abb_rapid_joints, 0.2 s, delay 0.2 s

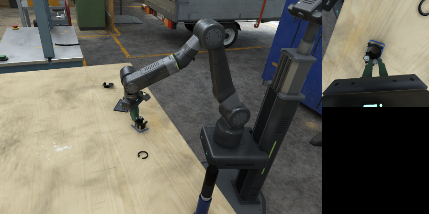R joints -9 35 82 -3 71 42, 543 0 820, -12 -7 -99, 53 84 -12, 16. Torso joints 280. Base. Camera 513 942 1488, -8 -84 -54, -100 5 6
MoveAbsJ [-9.1,34.5,81.8,-3.0,70.8,42.4], vmax, fine, tool0;
g_MoveTo 16.3;
Set_torso [280.3];
Set_base [0.0,0.0,0.0];

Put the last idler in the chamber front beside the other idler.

MoveAbsJ [-7.7,31.5,85.8,-0.2,63.0,38.6], vmax, fine, tool0;
g_MoveTo 8.8;
Set_base [0.1,0.0,0.0];
